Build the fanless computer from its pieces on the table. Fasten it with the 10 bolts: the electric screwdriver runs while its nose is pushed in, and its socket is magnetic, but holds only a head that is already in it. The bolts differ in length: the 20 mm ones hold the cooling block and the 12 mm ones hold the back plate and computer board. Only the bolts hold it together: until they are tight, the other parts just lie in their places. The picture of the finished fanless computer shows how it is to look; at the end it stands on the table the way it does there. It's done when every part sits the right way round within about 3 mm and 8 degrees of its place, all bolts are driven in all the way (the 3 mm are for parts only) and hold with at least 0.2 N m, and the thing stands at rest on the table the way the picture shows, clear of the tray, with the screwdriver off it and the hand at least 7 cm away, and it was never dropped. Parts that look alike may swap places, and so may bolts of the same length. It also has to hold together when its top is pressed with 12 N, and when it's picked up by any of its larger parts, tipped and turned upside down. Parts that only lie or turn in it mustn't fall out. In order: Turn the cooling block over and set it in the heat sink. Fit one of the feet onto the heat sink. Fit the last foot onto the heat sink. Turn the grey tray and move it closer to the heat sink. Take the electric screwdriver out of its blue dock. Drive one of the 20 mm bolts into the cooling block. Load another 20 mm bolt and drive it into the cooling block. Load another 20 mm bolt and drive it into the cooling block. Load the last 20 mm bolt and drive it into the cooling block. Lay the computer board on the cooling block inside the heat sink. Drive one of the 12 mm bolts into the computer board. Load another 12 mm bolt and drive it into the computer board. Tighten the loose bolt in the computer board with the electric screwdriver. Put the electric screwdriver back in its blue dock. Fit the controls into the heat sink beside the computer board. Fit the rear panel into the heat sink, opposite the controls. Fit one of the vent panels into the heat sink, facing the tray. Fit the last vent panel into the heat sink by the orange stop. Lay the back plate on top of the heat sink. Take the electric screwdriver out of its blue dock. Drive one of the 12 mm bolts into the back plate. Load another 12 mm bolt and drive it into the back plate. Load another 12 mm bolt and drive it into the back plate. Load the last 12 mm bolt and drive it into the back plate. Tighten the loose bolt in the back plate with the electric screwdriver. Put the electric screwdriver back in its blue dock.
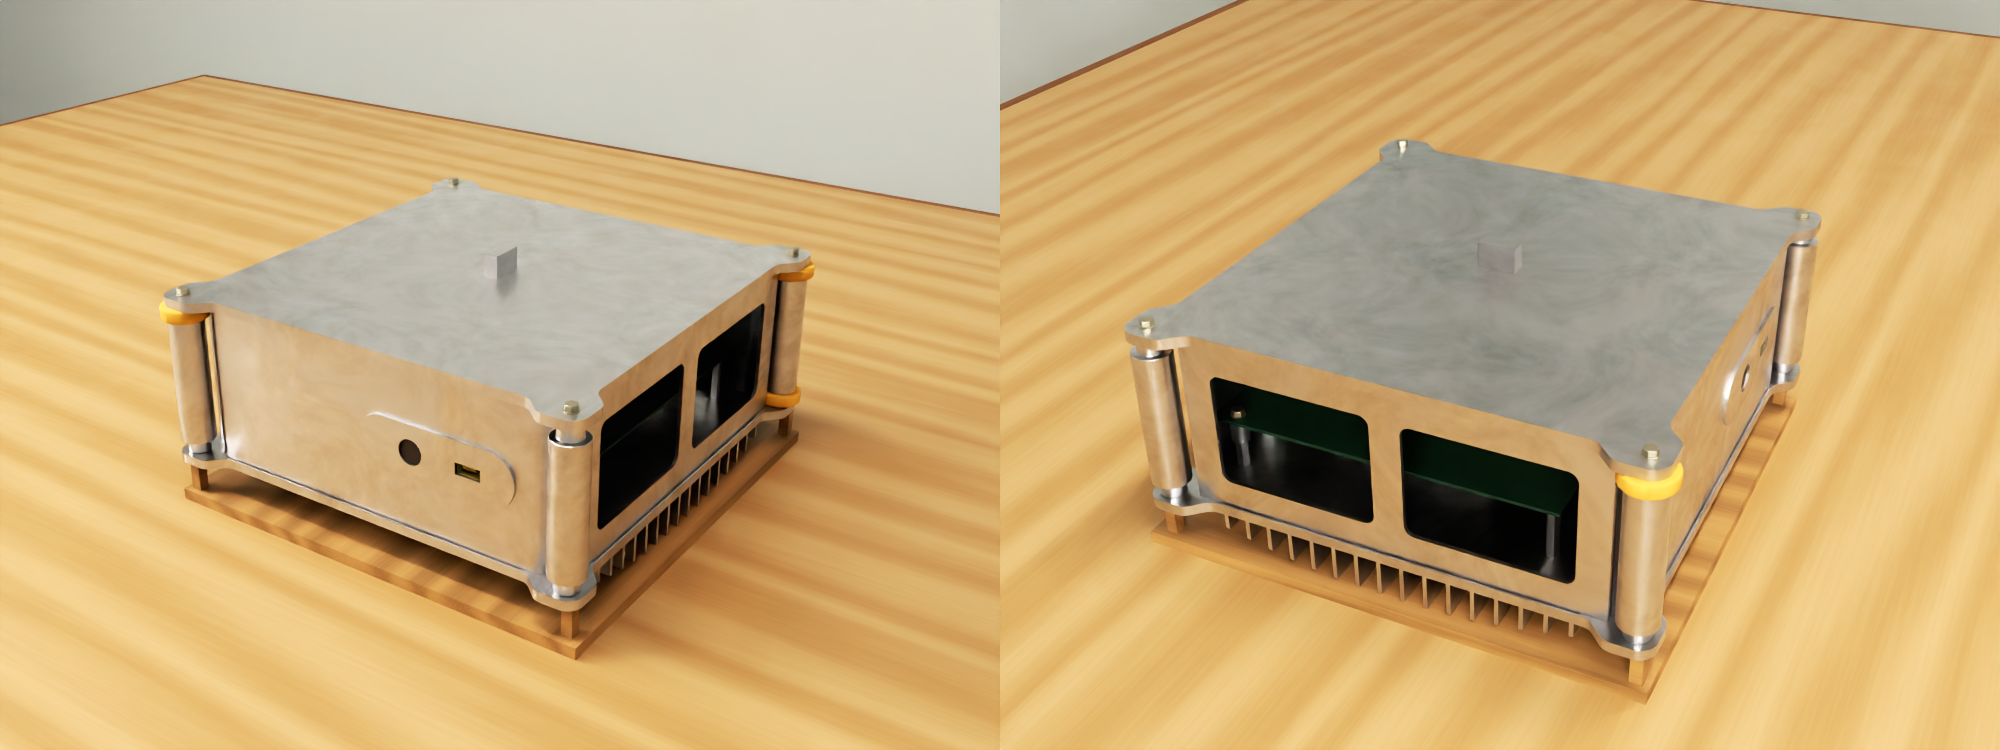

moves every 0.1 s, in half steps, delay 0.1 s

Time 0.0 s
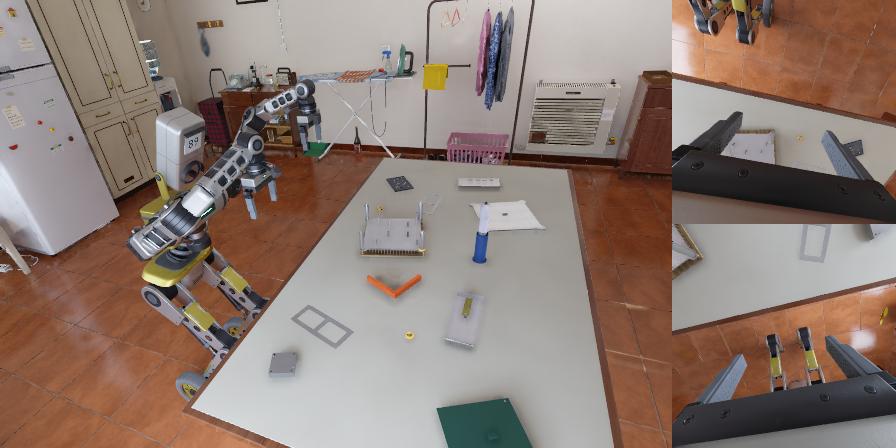C531 R431646522500600500461500408110e385623478 L466633627501600500539500592110e406609654

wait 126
R500498500 L500498500
R500490500 L500490500e500490500
R500476500e500476500 L500478500e500476500
R500464500e500462500 L500464500e500462502
R500454500e500452498 L500452500e500452502
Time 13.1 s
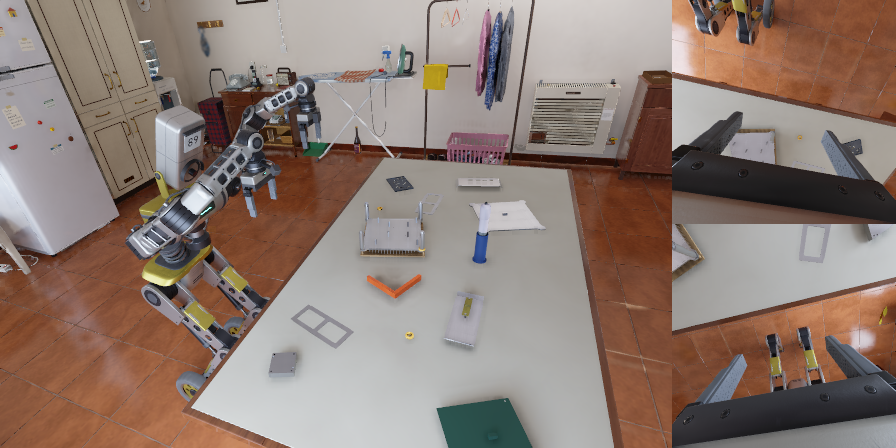C531 R431643522500600500461500408110e385621478 L466630627500600500539500592110e406607654

R500444500e500442498 L500442500e500442502
R500436500e502436498 L500438500e500434502
R500434500e504432496 L500434500e501428506
R500434502e505430491 L500434500e501424512
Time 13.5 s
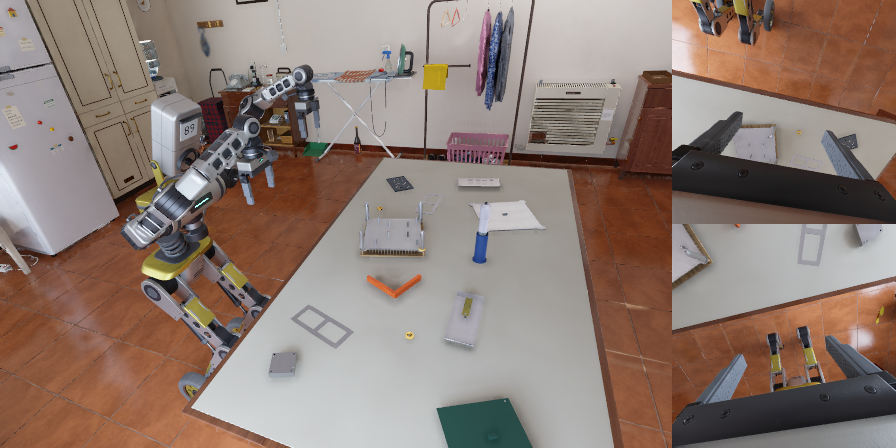C531 R431631522500600500461500408110e384609479 L466618627501600499539500592110e406596653

R500438502e509430487 L500438500e502424518
R500446500e510436483 L502446500e504426522
R502456500e512444481 L502456498e504434526
R502468500e514456481 L502468498e503444528
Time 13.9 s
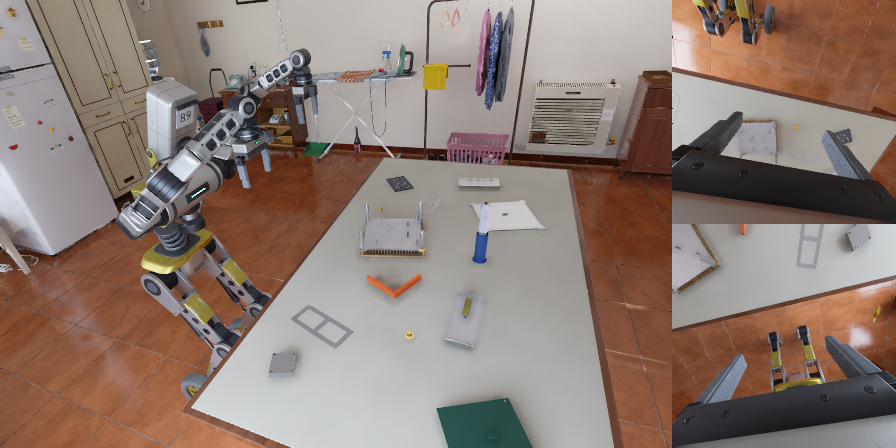C531 R431618523500600500461500408110e383597481 L465605627501600499539500592110e406584651

R500482500e512470481 L502482500e502460526
Re510486483 Le502476522
hold
hold
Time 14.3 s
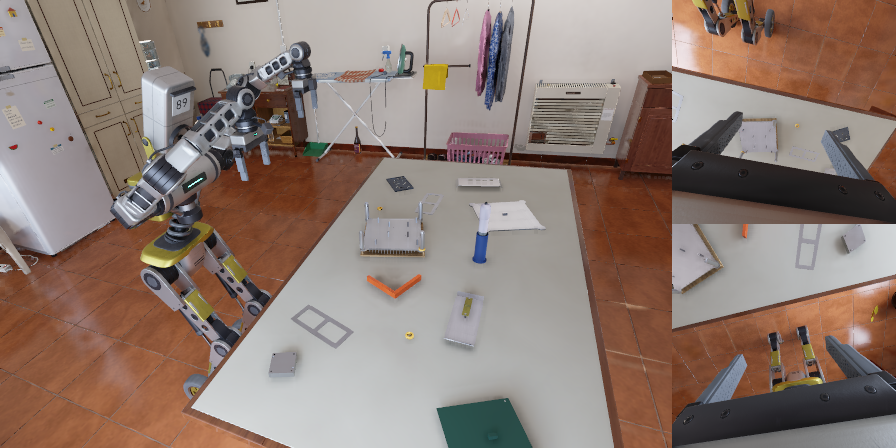C531 R431613522500600500461500408110e384591478 L466600627501600500539500592110e406577654

R500500500
hold
hold
hold
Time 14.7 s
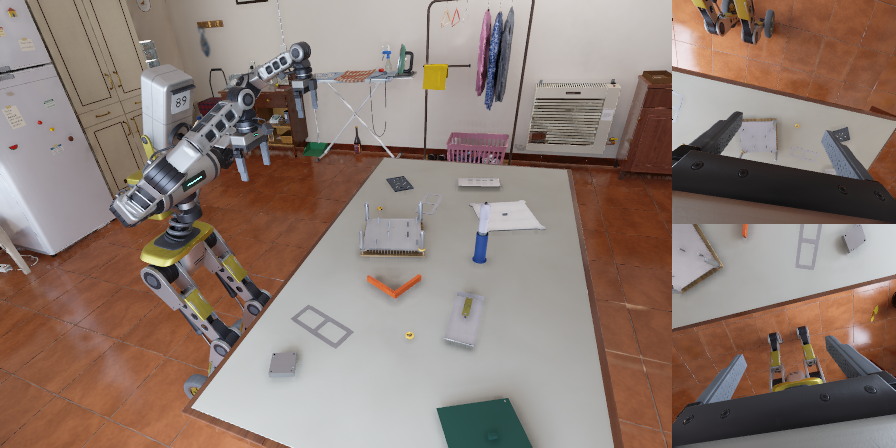C531 R431613523500600500461500408110e385591478 L466601627501600500539500592110e406577654

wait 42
L500500502500500498500
L503502506502502496500
L505502510501504492500
L507502513503504490500
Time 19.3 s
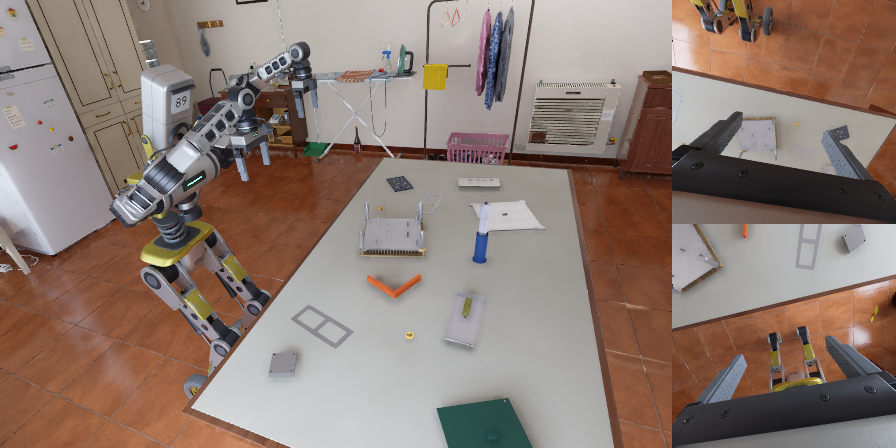C531 R431613523500600500461500408110e385591478 L466601628503600500540499592110e406577655

L508504517505504486500
L510504519504506482500
L512502521504510480500
L514502521506512475500e476512526
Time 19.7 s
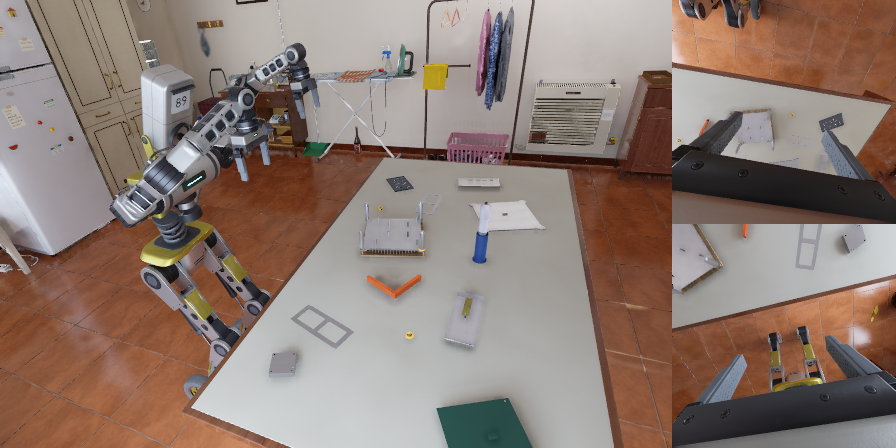C531 R431613523500600500461500408110e385591478 L468601632515599502543491590110e403579659

L518502520508514473500
L518500520509516469500
L522496518511518465500
L521492512511522463500e471528535
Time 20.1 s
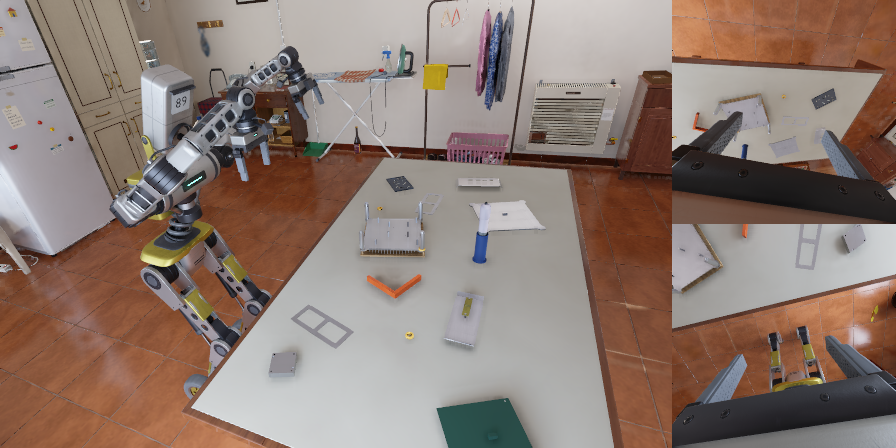C531 R431613522500600500461500408110e385591478 L472602636536593506550476583110e398583665

L522488504512524459500
L522480496514528455500
L519472484515532450500e479542536
L516464472519534446500
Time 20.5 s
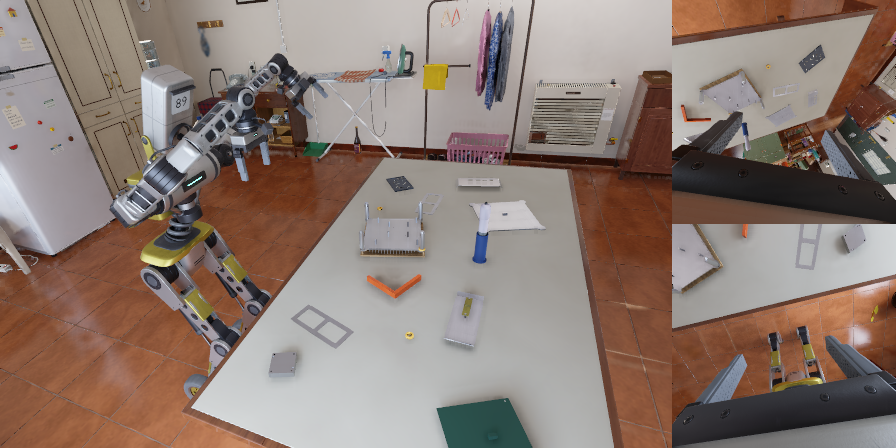C531 R431613523500600500461500408110e385591478 L476598636565576504553452570110e393590673

L512450461520538438500e487552533
L518430456518538430500e493556529
L525412462513534426500e502552522
L530402475509526429500e507546515
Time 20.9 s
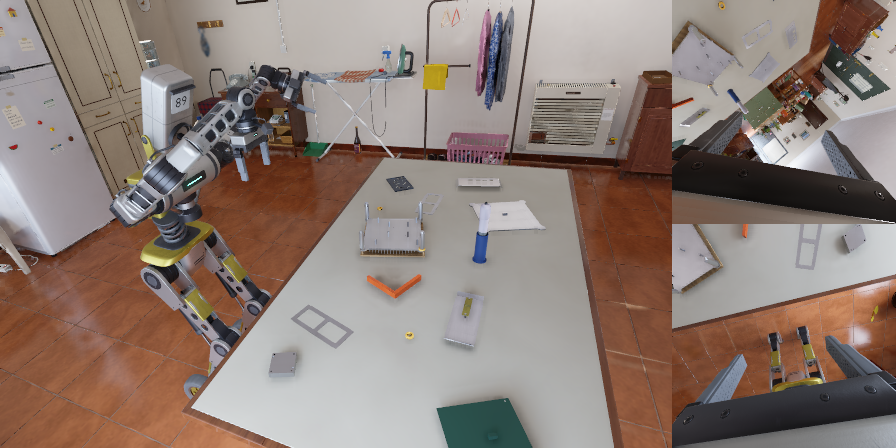C531 R431613523500600500461500408110e385591478 L480585628592537491537420548110e390601680

L531400491510520431500e511540511
L526404502510516433500e511538509
L514410501514516434500e513536509
L501420492520516434500e513536507
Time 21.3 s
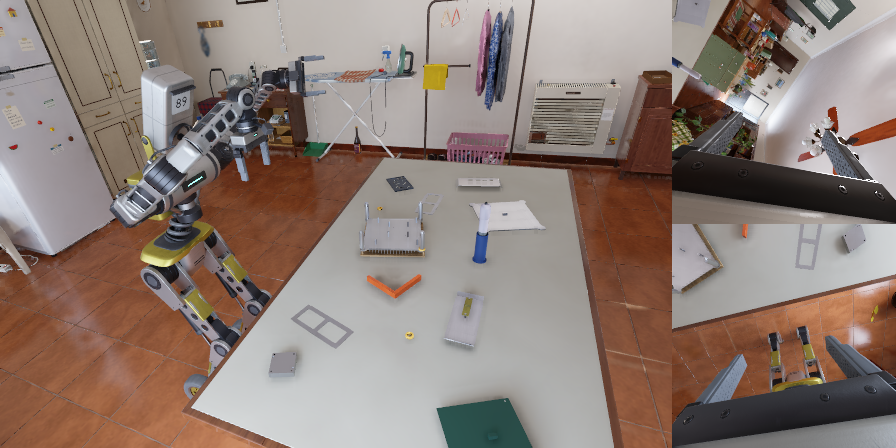C531 R431613523500600500461500408110e385591478 L486564626597489477499407538110e391609683

L490432481528518435500e514534505
L479450470532518439500e516534502
L470468459537518440500
L465492443543522442500
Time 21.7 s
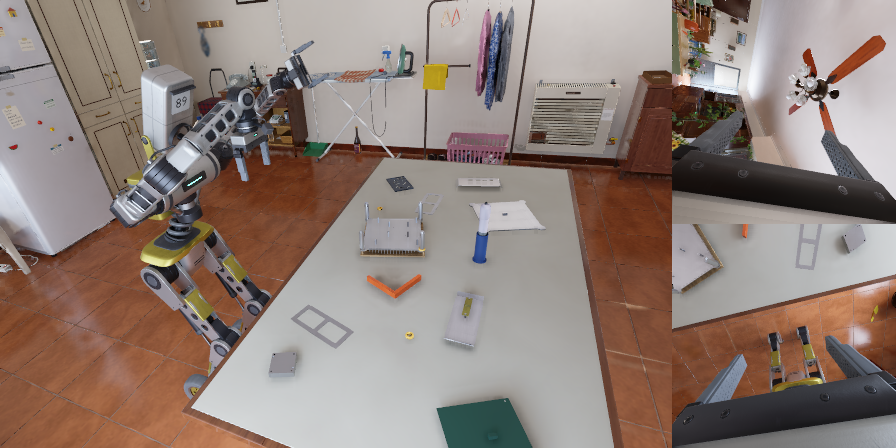C531 R431613523500600500461500408110e385591478 L482551621579454458459411520110e394616684

L463518429549524443500
L464548411553524445500e537536491
L464572395553526449500
L465586387552528455500e554536479
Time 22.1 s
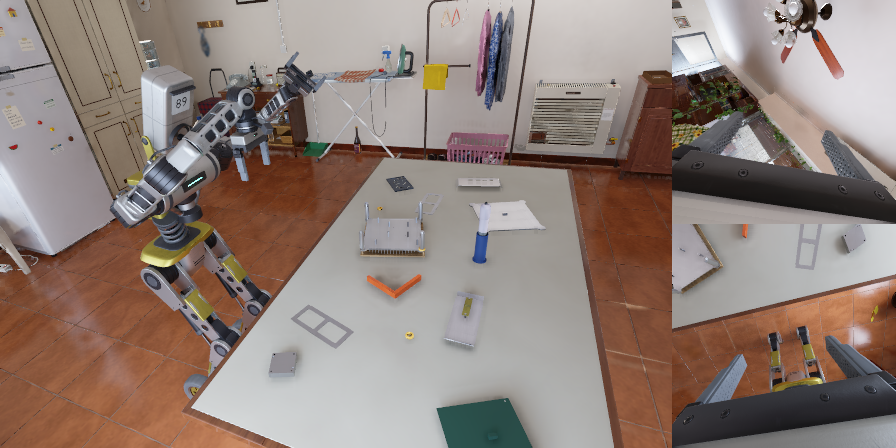C531 R431613523500600500461500408110e385592478 L474558604547449428427432501110e400624683

L459592383550530455500e556524475
Re500498498 L449598380550532455500e556514471
L441606383552534453500
L426622376561540444500e561494460
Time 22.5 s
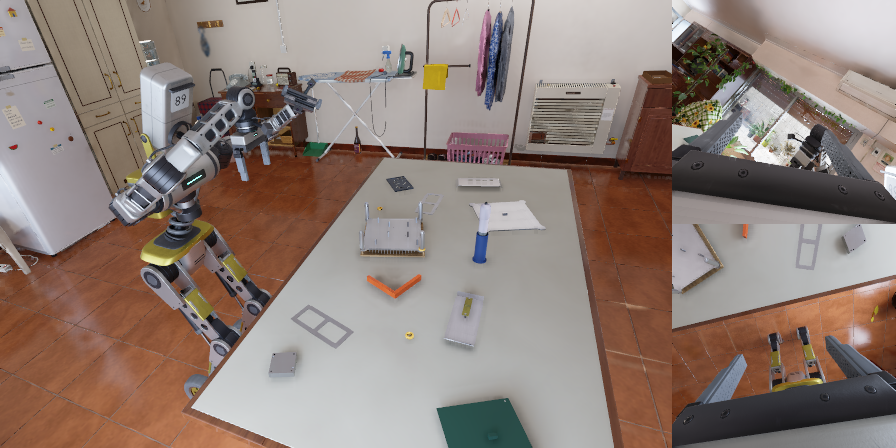C531 R431614522500600500461500408110e385590477 L466576582518466408410457498110e411630678

Re500498502 L422632379565542442500e560478456
L433630410559538448500e548478459
L444626437558536452500e542476460
L452622456556536453500e538468460
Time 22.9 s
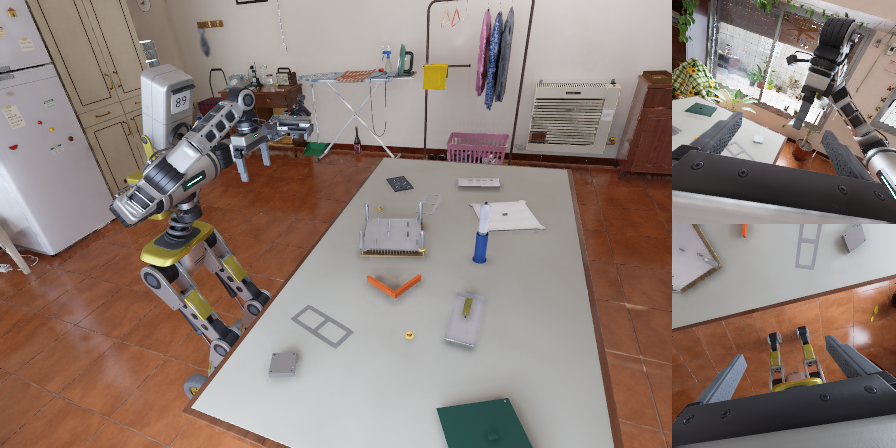C531 R431613522500600500461500408110e385591478 L451603560483510402401494516110e423628670

L459620474554536455500e531466463
L471612491554534457500
L485604507554530459500e523462466
L494594521553528461500e517454468
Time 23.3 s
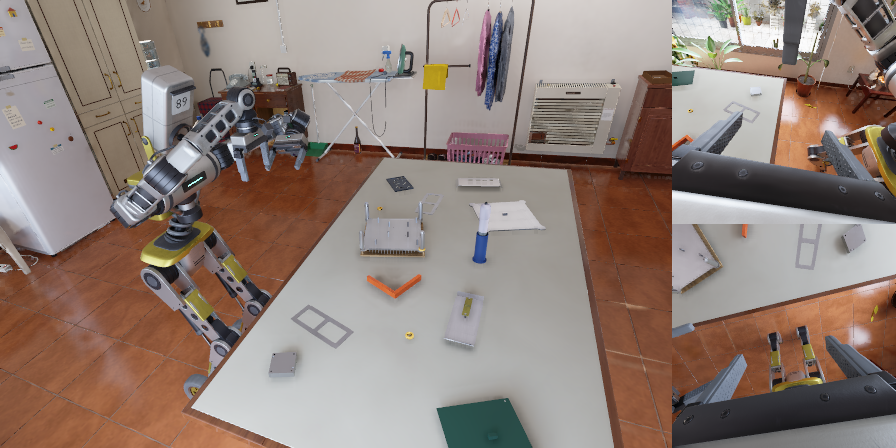C531 R431613522500600500461500408110e385592478 L443628555471555421411514543110e430622661

L503582530551526465500e511456471
L511570537549524467500e509460471
L518556543545520470500e506462473
L520544546542518472500e502462478
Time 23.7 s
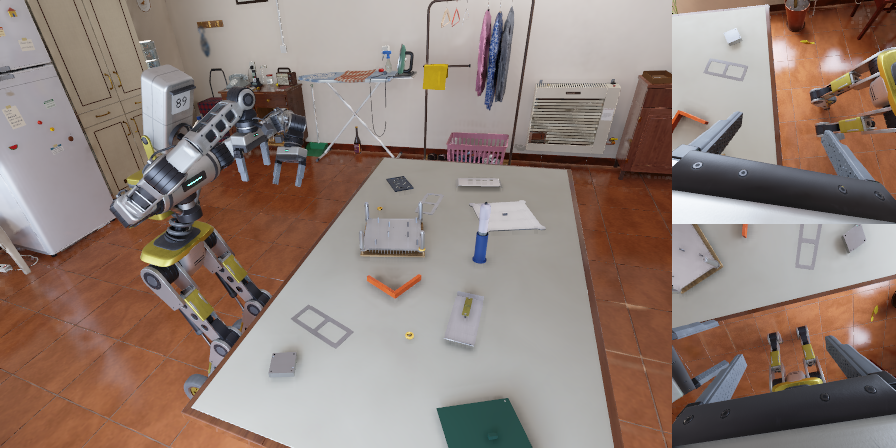C531 R431613522500600500461500408110e385591478 L445646562477585453425515565110e433613655

L522534546540516476500
L524524544536512479500e500468480
L524518542532510481500
L522510538529508483500e497474486
